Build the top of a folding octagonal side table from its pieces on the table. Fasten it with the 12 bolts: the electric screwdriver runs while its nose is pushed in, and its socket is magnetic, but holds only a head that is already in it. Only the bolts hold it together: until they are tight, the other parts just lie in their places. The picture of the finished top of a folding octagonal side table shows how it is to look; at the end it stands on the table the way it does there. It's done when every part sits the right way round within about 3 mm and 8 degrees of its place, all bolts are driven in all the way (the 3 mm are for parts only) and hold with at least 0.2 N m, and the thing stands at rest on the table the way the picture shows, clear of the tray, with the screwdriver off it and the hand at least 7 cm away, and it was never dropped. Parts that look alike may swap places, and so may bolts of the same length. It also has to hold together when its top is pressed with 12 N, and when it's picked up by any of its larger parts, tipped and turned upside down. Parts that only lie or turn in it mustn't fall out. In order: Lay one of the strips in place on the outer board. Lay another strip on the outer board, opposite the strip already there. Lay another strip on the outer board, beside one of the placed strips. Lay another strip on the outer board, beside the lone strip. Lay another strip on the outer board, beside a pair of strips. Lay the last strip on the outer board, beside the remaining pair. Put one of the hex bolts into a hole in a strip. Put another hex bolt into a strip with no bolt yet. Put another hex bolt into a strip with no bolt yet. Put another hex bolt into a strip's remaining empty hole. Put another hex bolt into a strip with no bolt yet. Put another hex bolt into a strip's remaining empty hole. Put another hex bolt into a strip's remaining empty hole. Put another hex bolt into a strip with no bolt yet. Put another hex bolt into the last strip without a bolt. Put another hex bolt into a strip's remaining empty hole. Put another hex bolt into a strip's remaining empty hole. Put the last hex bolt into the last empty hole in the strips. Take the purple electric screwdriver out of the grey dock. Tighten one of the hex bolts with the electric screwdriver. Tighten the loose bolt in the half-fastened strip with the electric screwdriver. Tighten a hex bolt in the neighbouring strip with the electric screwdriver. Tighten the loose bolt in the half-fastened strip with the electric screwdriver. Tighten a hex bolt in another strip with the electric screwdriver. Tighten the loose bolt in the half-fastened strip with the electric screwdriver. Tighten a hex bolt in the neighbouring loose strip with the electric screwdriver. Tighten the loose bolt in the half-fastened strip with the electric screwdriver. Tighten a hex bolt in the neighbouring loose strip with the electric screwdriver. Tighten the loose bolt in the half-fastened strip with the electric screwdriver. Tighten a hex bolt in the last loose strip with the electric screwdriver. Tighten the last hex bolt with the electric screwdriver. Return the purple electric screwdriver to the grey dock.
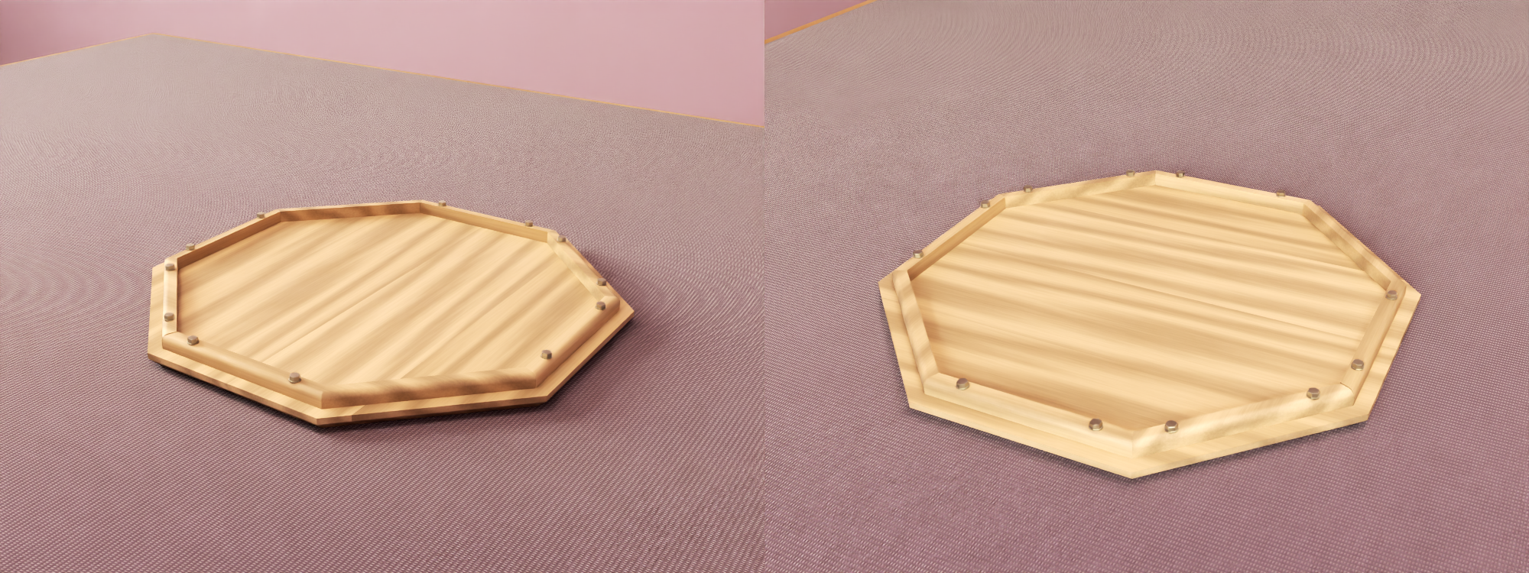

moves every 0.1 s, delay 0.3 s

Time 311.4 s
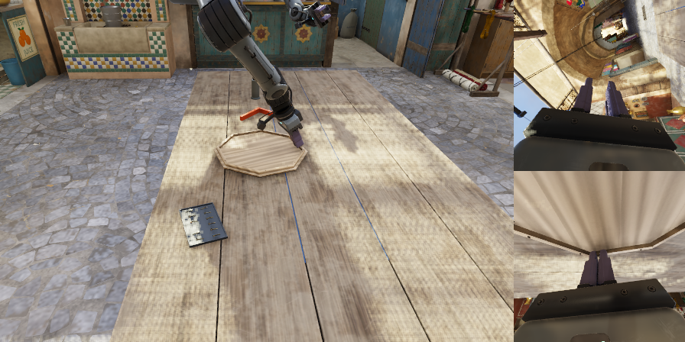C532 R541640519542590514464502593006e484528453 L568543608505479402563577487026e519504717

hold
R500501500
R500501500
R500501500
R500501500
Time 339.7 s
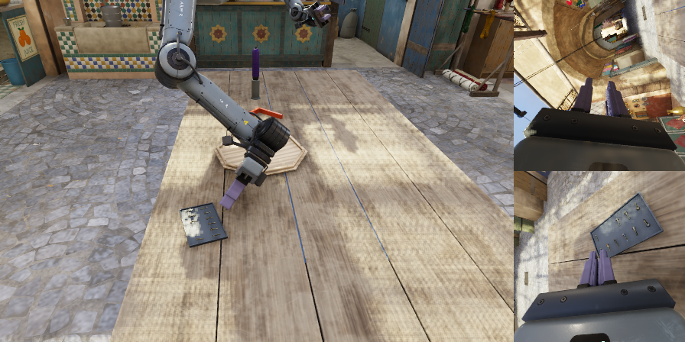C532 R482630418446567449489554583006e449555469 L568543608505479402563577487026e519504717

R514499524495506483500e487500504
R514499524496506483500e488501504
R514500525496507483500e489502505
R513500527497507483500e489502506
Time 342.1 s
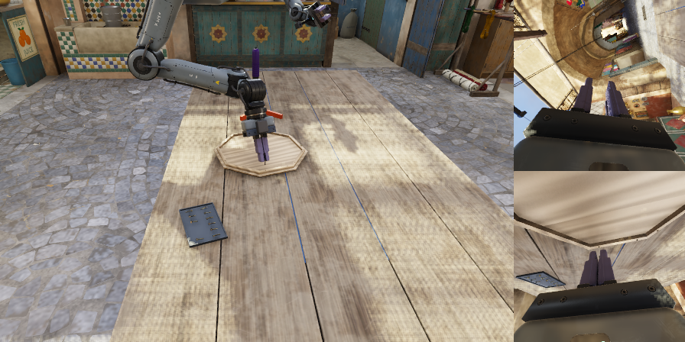C532 R508634480518589459593498536006e416566519 L568543608505479402563577487026e519504717

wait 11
R500501500
R500502500
R500504501500500499500
R500505501
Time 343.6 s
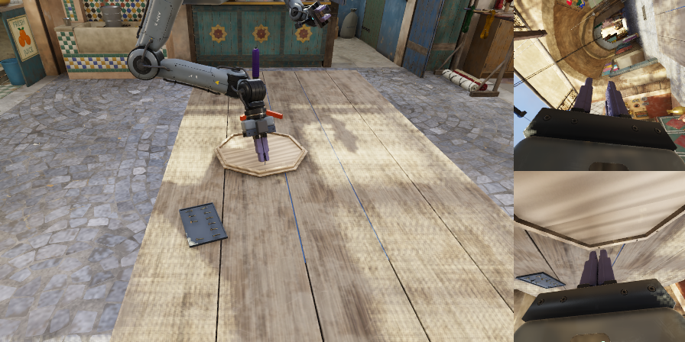C532 R508635480518589459593498536006e416566519 L568543608505479402563577487026e519504717

R500506500
R501505500
R501505500
R500505500
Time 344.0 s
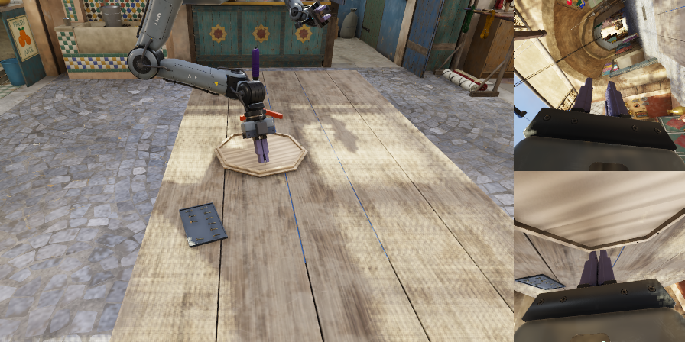C532 R508636480519589459593497536006e416566520 L568543608505479402563577487026e519504717

R500504500
R500503500
hold
R500501500
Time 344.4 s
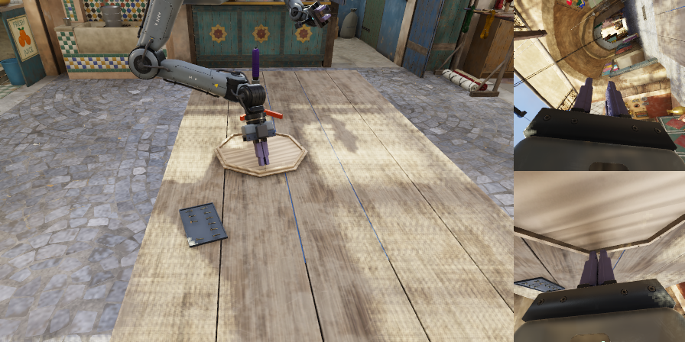C532 R509639480519589459593497536006e416566521 L568543608505479402563577487026e519504717

hold
R500501500
R500501500
R500501500
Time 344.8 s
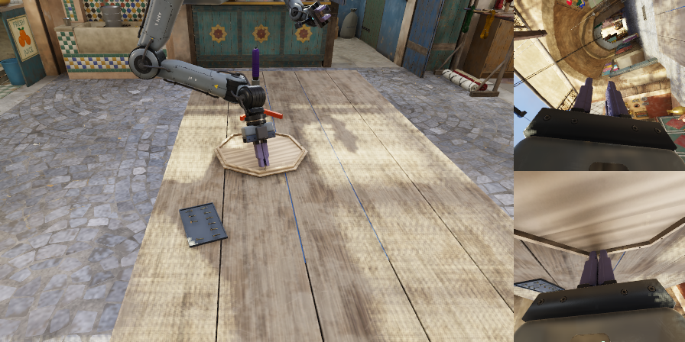C532 R509640480519589459593497536006e416566522 L568543608505479402563577487026e519504717

hold
R500501500
hold
hold
R500501500
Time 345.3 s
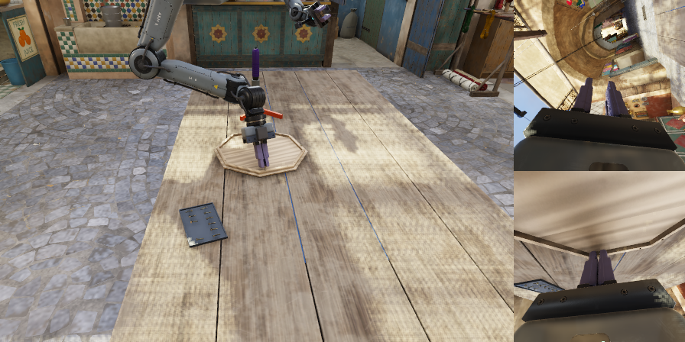C532 R509640480519589459593497536006e416566522 L568543608505479402563577487026e519504717

hold
R500501500
R500502500
R500503500
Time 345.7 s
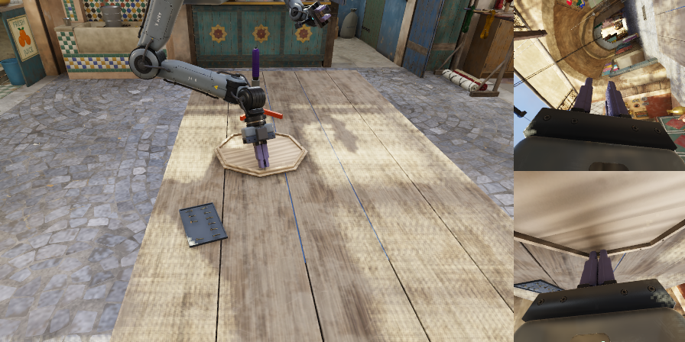C532 R509640480519589459593497536006e417566522 L568543608505479402563577487026e519504717

R499503500
R499503500
R500502500500500500514
R500501500500500500510
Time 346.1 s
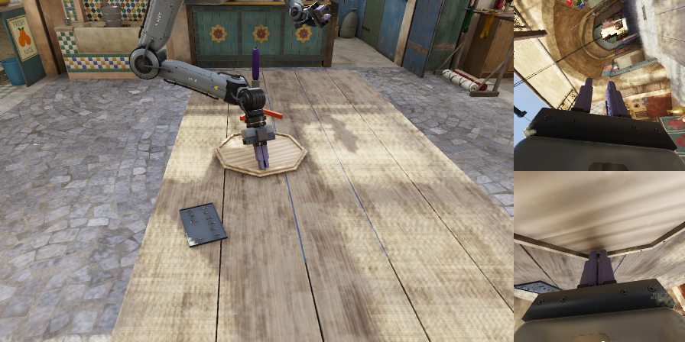C532 R509641480519589459593497536006e417567522 L568543608505479402563577487026e519504717

hold
hold
hold
hold
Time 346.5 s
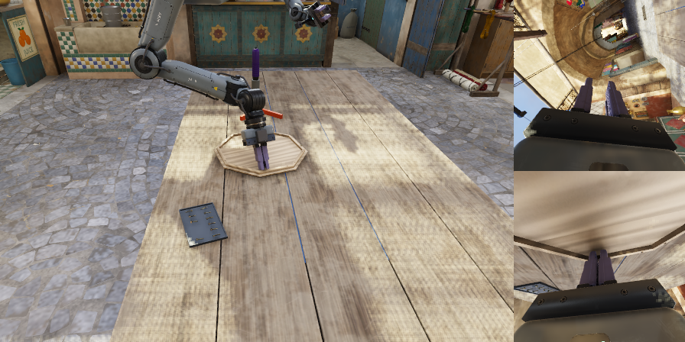C532 R509642480519589459593497536014e417567523 L568543608505479402563577487026e519504717

hold
R499500500500500500506
hold
hold
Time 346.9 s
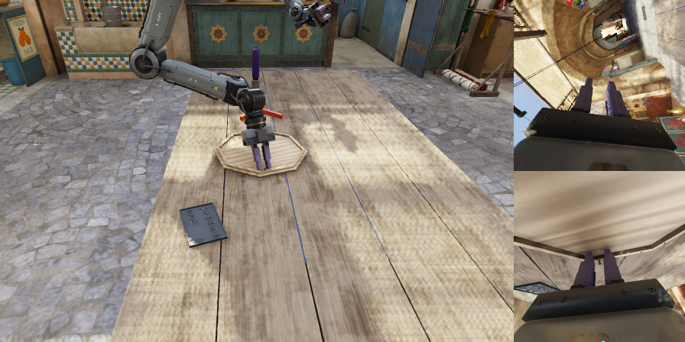C532 R509642480519589459593497536020e417567523 L568543608505479402563577487026e519504717

hold
hold
hold
hold
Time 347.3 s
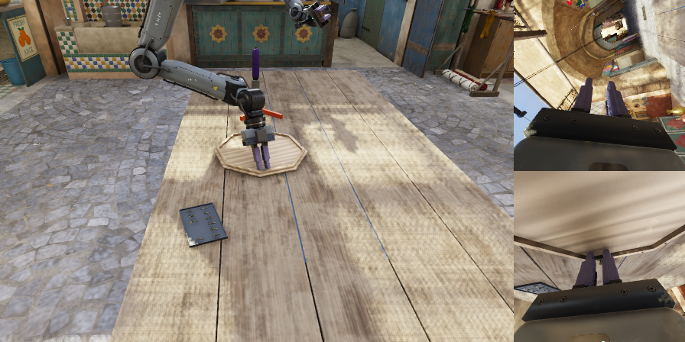C532 R508642480519589459593497536016e417566523 L568543608505479402563577487026e519504717

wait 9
R500499500
R500496499
R500494499e498499493
R500496500e496496477
Re496494463
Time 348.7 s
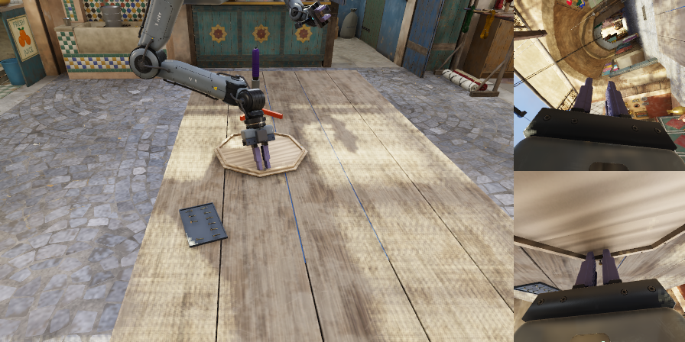C532 R509642480519589459593497536016e417566523 L568543608505479402563577487026e519504717

Re497492458
Re499491459
Re501489462
Re503489464
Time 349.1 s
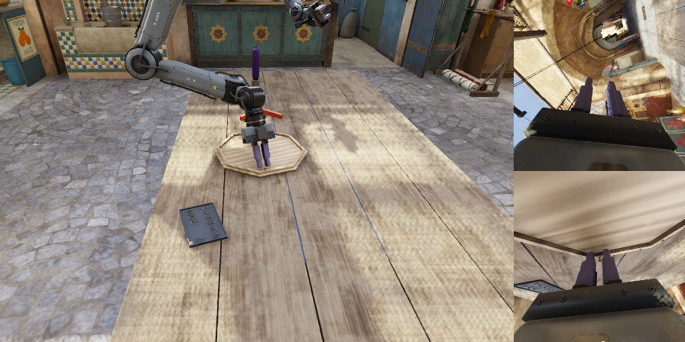C532 R509640480519589459593497536016e415565513 L568543608505479402563577487026e519504717

Re505488465
Re506488468
Re507488471
Re508488473
